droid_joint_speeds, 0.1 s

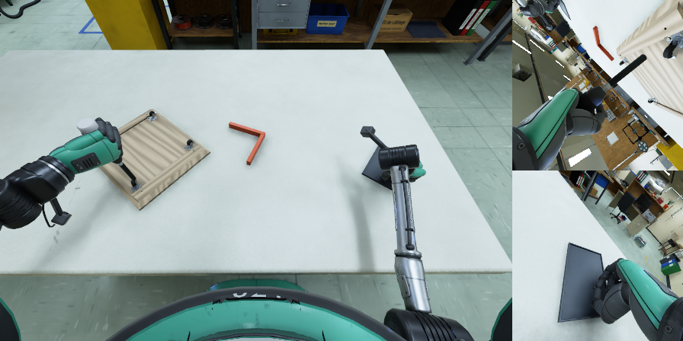R joints 5 5 10 101 -28 -77 55, 455 -401 -1, 4 -7 -100, 46 -89 8, 0, tips 18 41 105, 19 54 106, 6 44 67, -10 42 59, -21 41 53. L joints -44 57 23 127 -29 1 -12, 462 341 199, 96 27 -9, -26 95 16, 0, tips 35 -64 102, 20 -39 66, 6 -37 66, -10 -33 62, -22 -32 59. Torso joints 279. Base. Head 0 52. Camera 112 2 560, 54 0 -84, 0 -100 0

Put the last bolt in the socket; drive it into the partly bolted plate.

[-0.01, 0.16, -0.11, 0.07, 0.11, -0.14, 0.09, 1.00, 0.000, 0.000, 0.000, 0.000, 0.000, 0.000, 0.000, 0.000, 0.000, 0.000, 0.000, 0.000, 0.000, 0.000, 0.000, 0.02, 0.00, -0.01, -0.02, 0.00, 0.02, 0.00, 1.00, 0.000, 0.000, 0.000, 0.000, 0.000, 0.000, 0.000, 0.000, 0.000, 0.011, -0.009, 0.007, 0.000, 0.000, 0.000, 0.001, 0.000, 0.000, 0.00, 0.00, 0.00]
